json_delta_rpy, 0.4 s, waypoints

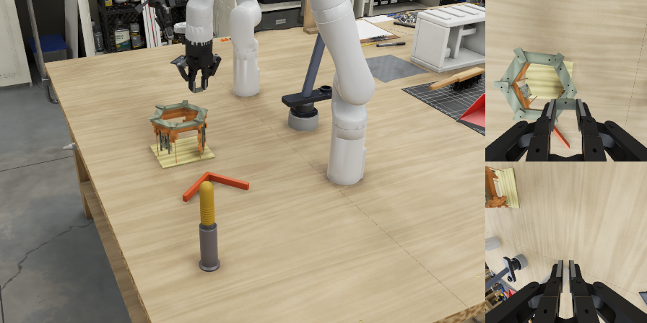R 302 -470 225, -10 50 -86, 4 -86 -51, 8. L 369 13 220, 0 -17 -99, -100 -8 2, 28. Camera 864 1395 827, -36 -78 -51, -91 42 0

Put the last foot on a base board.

{"right": {"position": {"x": -46.4, "y": -80.8, "z": -35.3}, "rotation": {"roll": -13.0, "pitch": -2.7, "yaw": 14.9}, "grip": 0.11}, "left": {"position": {"x": -14.9, "y": -4.2, "z": -44.8}, "rotation": {"roll": 9.2, "pitch": -0.5, "yaw": -6.1}, "grip": 0.22}}
